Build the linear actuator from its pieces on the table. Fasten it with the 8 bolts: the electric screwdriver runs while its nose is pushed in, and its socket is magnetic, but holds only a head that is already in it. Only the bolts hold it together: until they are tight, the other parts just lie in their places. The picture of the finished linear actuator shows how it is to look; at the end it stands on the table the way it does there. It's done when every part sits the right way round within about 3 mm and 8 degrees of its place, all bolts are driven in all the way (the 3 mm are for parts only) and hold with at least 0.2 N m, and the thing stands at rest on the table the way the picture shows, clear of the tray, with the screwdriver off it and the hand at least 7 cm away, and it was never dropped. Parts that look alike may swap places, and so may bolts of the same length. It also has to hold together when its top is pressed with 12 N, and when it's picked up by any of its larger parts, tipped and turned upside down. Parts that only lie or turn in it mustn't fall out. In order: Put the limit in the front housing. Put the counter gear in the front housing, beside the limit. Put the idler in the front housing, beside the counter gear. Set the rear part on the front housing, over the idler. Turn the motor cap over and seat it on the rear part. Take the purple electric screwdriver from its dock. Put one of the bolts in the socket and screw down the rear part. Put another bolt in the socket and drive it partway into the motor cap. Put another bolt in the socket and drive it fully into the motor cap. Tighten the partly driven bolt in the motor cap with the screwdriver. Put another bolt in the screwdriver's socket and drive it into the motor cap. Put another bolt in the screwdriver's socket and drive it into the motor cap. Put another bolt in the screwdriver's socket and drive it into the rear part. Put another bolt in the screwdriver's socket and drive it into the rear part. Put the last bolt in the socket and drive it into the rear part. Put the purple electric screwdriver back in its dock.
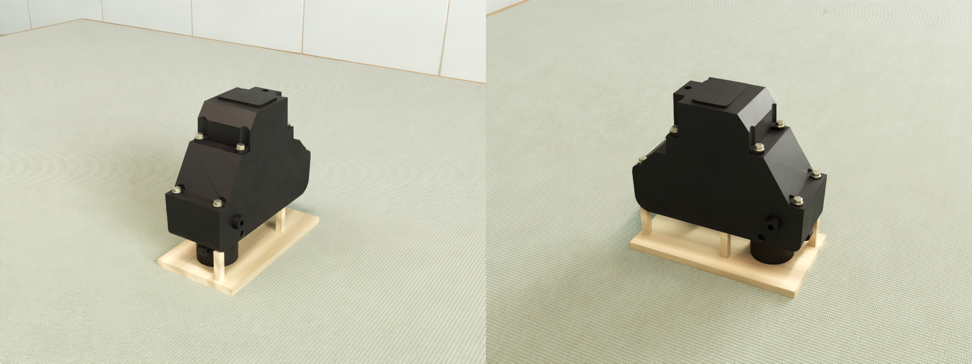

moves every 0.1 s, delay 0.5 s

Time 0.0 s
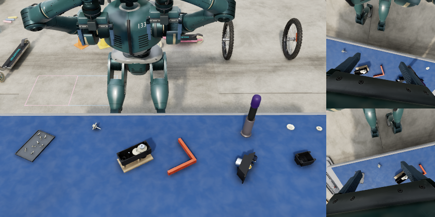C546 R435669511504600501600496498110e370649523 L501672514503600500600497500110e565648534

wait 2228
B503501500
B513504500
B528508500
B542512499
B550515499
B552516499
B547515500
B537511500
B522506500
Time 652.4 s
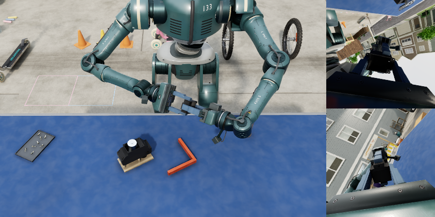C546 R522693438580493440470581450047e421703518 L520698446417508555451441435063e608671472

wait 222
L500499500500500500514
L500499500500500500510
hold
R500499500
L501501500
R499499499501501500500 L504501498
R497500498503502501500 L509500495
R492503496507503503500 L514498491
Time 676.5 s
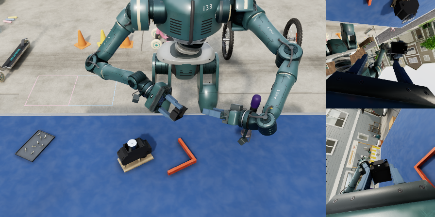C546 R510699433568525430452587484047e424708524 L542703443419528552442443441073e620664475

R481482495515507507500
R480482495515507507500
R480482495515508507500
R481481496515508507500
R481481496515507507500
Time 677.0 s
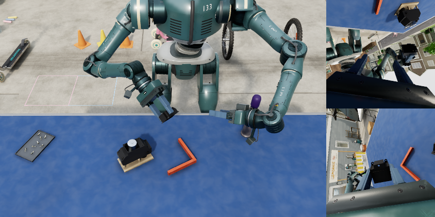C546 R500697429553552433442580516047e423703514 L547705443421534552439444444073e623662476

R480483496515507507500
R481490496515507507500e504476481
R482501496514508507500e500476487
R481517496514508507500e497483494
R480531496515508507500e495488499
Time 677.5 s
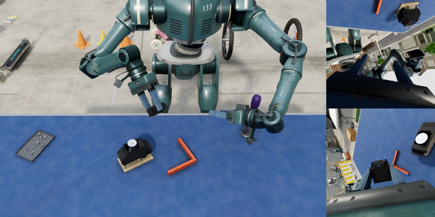C546 R491688427537573443437565543047e425692499 L547705443421534552439444444073e622662476

R481539496515507507500
R482541496514507507500e502500498
R482542497515508507500
R481540497514508507500e505500496
R483540497513507506500e505498495
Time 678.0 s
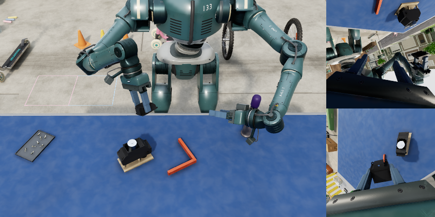C546 R479686425518592465439538569047e426679490 L547705443421534552439444444073e622662476

R486537497510505505500
R490532498507503503500
R494526500503502501500
R498517501
R499508500
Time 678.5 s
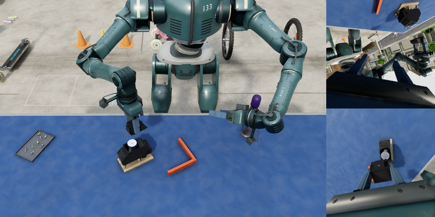C546 R468708423502600491447508584047e427678489 L547705443421534552439444444073e622662476

hold
hold
hold
hold
hold
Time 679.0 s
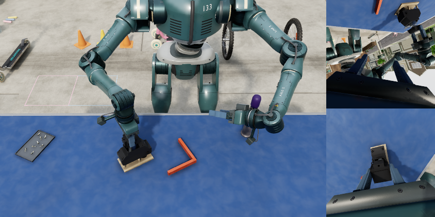C546 R464724423498600503452496588047e429681489 L547705443421534552439444444073e622662476

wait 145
R501500500
R501500500500500501500
R501502500
R501503500499500501500
R500505501499500501500
R500505501
R500505501500500501500
R501505501
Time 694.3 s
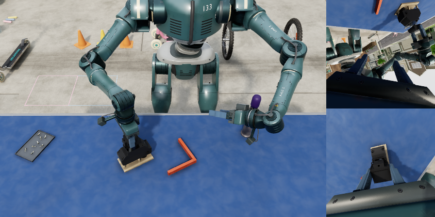C546 R464725423497600503452496588047e429681488 L547705443421534552439444444073e622662476

R501505501
R501505500
R500506500
R500505499
R500504499
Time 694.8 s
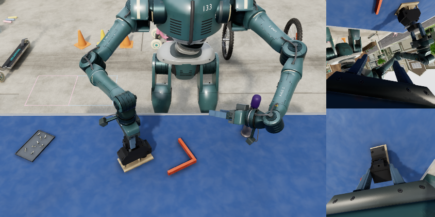C546 R464727423495600502452496588047e430682489 L547705443421534552439444444073e622662476

R501503500
R500503501
hold
R500501500
R500501500
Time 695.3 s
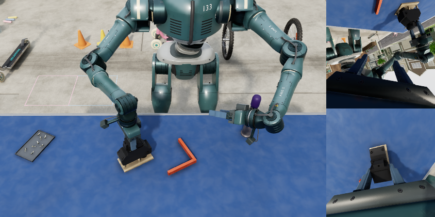C546 R464730423495600502452496588047e430683489 L547705443421534552439444444073e622662476

R500502500
hold
R501502500
hold
R500500500
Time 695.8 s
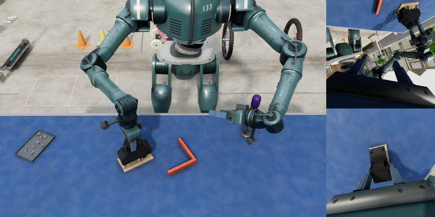C546 R464731423495600502452496588047e430684489 L547705443421534552439444444073e622662476

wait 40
R500500500500500500514
R500500500500500500509
hold
hold
hold
R500494500
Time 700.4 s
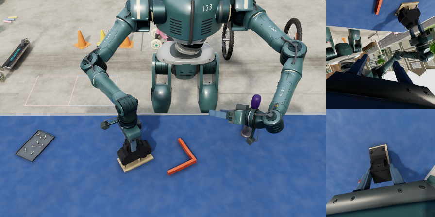C546 R465731423495600502452496588047e430684489 L547705443421534552439444444073e622662476

R500488500500500500507
R500481501
R501477501
R500479500
R500484500
R500490500
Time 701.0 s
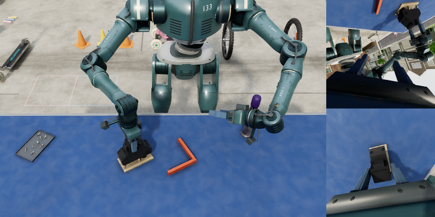C546 R465730423495600502452496588056e430683489 L547705443421534552439444444073e622662476

hold
hold
hold
hold
hold
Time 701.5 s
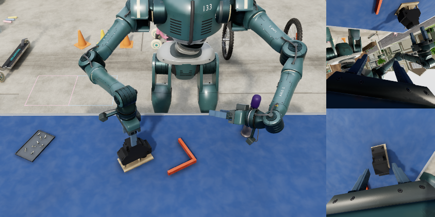C546 R465720423495600501452496588063e429680488 L547705443421534552439444444073e622662476

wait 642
R500497500
R500489500
R500484500e498490497
R500490500
hold
hold
R501500500
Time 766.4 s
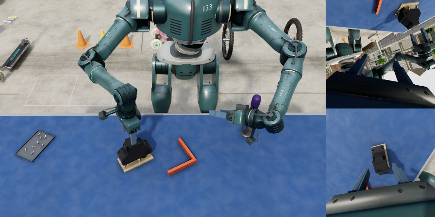C546 R465719423495600502452496588063e429679488 L547705443421534552439444444073e622662476

hold
hold
hold
hold
hold
B500498500
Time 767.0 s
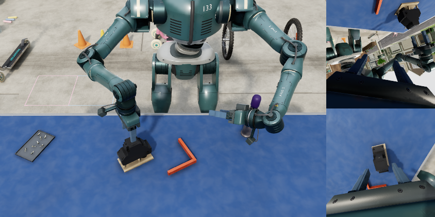C546 R465715423495600502452496588063e429676487 L547705443421534552439444444073e622662476

B500494500
B500491500
B500488500
B500485500
B500481500
B500478500
B500476500
B500474500
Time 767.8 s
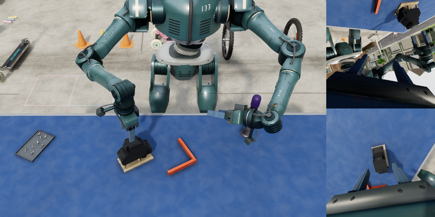C546 R463714423495600502452496588063e427676487 L545705443421534552439444444073e620662476

B500472501
B500469501
B500467500
B500466500
B500464500
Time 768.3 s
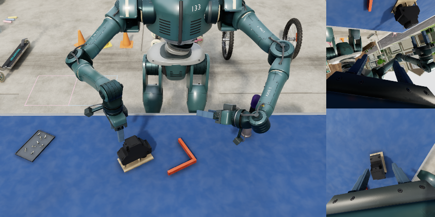C546 R452715423495600502452496588063e416676487 L535705443421534552439444444073e610662476

B500463500
B500462500
B500462500
B500461501
B500461501
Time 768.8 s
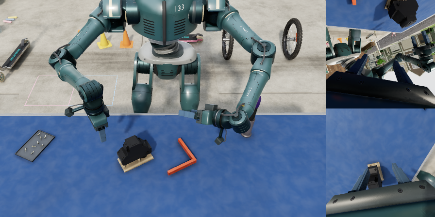C546 R437715423495600502452496588063e399676487 L519705443421534552439444444073e593662476

B500461500
B500462500
B500463500
B500464500
B500465500
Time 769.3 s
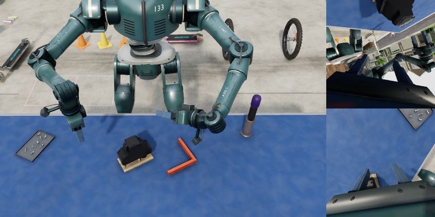C546 R414715424495600502452496587063e378676487 L497705443421534552439444444073e572662477

B500466501
B500468501
B500470500
B500473500
B500475500
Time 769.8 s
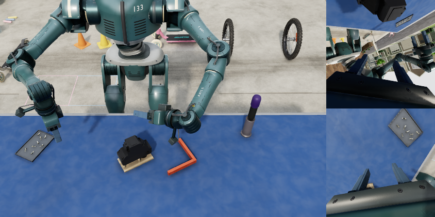C546 R394715424495600502452496587063e357676487 L476705443421534552439444444073e551662477

B500478500
B500480500
B500483500
B500486500
B500490500
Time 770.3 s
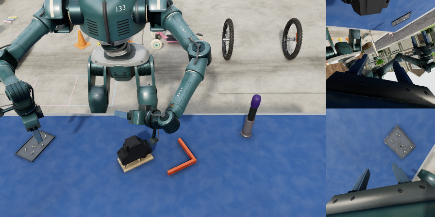C546 R377715424495600502452496587063e340676487 L459705444421534551439444443073e534662477

B500493500
hold
hold
hold
hold
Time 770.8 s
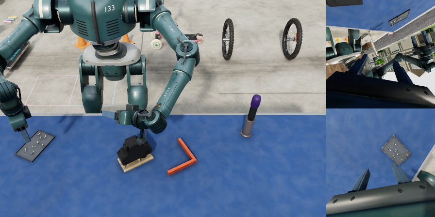C546 R367715424495600502452496587063e330676487 L449705444421534551439444443073e524662477

hold
hold
hold
hold
hold
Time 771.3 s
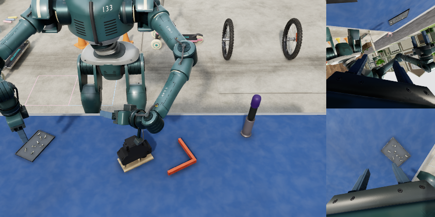C546 R365715424495600502452496587063e328676487 L447705444421534551439444443073e522662477

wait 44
L501500500
R499502501500499500500 L503500500499501499500
R499506503500496500495 L509500501498502498495
R498513506500492500500 L522502504495505496500
R497520509500488500495 L535503506492508494495
R496524512501485499495 L544502507489509493500
R496525514501483499495 L548502507488510492495
R496525514500483500495 L548502505489511492500
R496526513500483500495 L547502504489511492500
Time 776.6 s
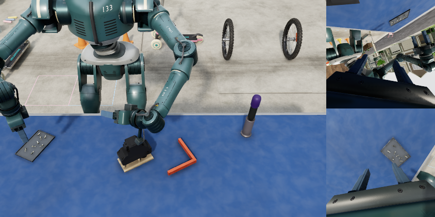C546 R364716424495600501449496586061e328677488 L449705444422536552438444445068e523662477

R495526511501483499495 L548501504489510492500
R495525511501483499495 L549498504489509492500e516484513
R496525513500483500495 L549494505489508493500
R497525513500483500495 L548490506490507494503
R496523513500485500495 L548489507490506494500
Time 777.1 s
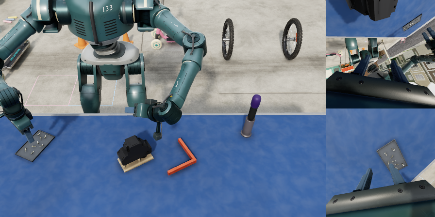C546 R363727429495600501429496571048e323681494 L470707446436553555424444465058e531656482

R497520510500488499495 L548489507490505494494
R498513506500492499495 L547488506490505494500
R498506503501496500495 L547487505491505494500
R499501501500499500495 L547488505491506494500e513490521
R500500500500500500495 L547488506490506494500
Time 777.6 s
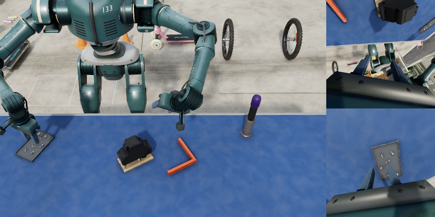C546 R362742436496600500409496541036e319685500 L501706448455573551413452492062e541648490

R500500500500500500495 L546489507490505494500
R500500500500500500495 L547490506490505494500
R500499500500500500495 L546491505490506494500
R500499500500500500495 L545494505491507494500
R500500500500500500496 L547500506491510495500
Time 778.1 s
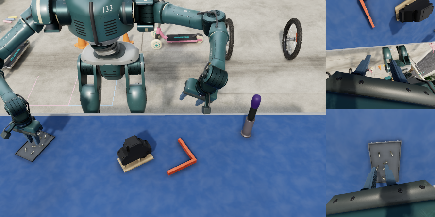C546 R361748439497600500404497529023e318686502 L528699450468586539408462509056e551643503

L549506506491512495500
L549509506491513496500
L548509507491513496500
L548508508491514496500
L546508508491514496500
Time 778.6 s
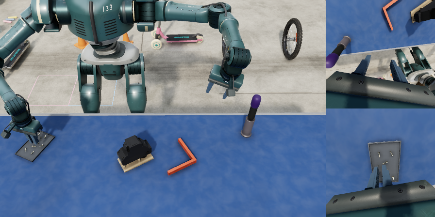C546 R361748439496600500404497529011e318686502 L554694452481595525407475526056e557643514

L540507508492512496500
L531506507493510497500
L518504505496506498500
L508502502498503499500
L502501501
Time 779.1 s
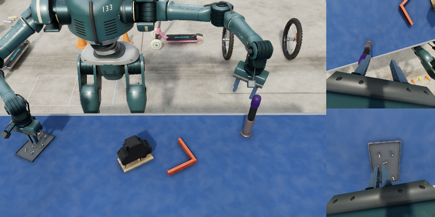C546 R361748439496600500404497529008e318686502 L581698455492599511415488551056e561646522

hold
hold
hold
hold
hold
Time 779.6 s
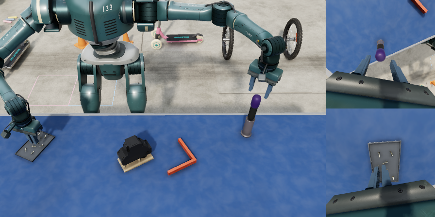C546 R361748439496600500404497529008e318686502 L595701458497600502424497565056e562648526

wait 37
L500501500
L500503500
L499509499
L499515498
L499520499
L500524500
L500525502
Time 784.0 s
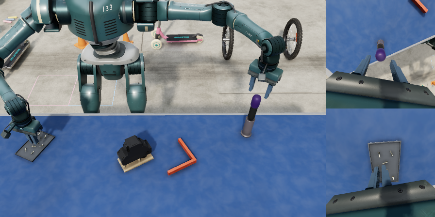C546 R361748439496600500404497529008e318686502 L595701458498600502424497565056e562648527

L500524501
L500523500
L500521499e499500497
L499516499
L499511499
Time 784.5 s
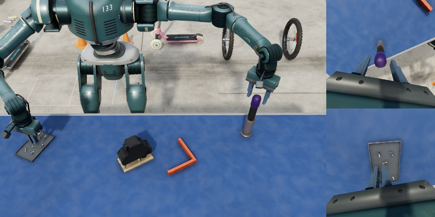C546 R361748439496600500404497529008e318686502 L594710457498600502424497565056e562650527

L500508500
L500507501
L500504501
L500502500
L500501500500500500460
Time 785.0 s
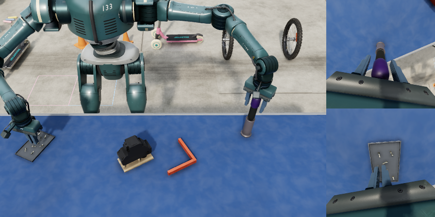C546 R361748439496600500404497529008e318685502 L594721457498600502424497565056e562651526

L500500500500500500460
L500500501500500500460
L500500500500500500460
L500500500500500500463
L500500500
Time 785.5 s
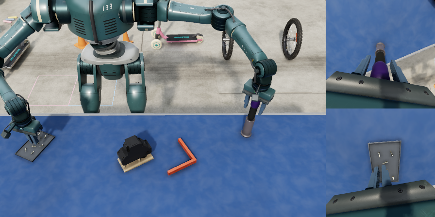C546 R361748439496600500404497529008e318685502 L594724457498600502424497565056e562652526

hold
hold
hold
hold
hold
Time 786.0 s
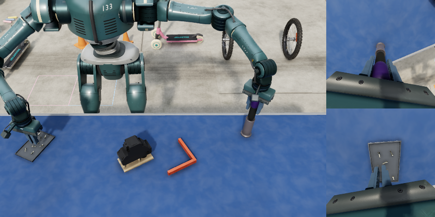C546 R361748439496600500404496529008e318685503 L594725457498600501424497565035e562652526

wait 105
R499501499
R498504496
R497507493500499500500
R496510490
R496511489500499500500
R496511491500499500500
R496509494
R498507497
R500504499
hold
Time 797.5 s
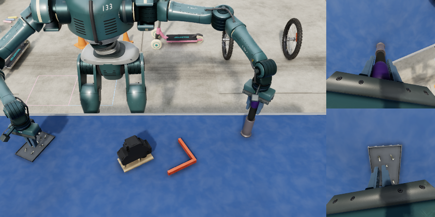C546 R360751436496600500404496528008e320686501 L594725457498600501424497565035e562652526

hold
hold
hold
hold
hold
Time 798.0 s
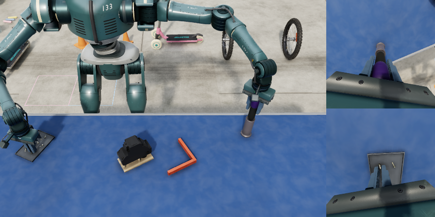C546 R359756433496600500404496527008e322688500 L594725457498600501424497565035e562652526

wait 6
R499501500
hold
R500502500
R500502500
R500502500
R500502500
R500503500
R500503500
hold
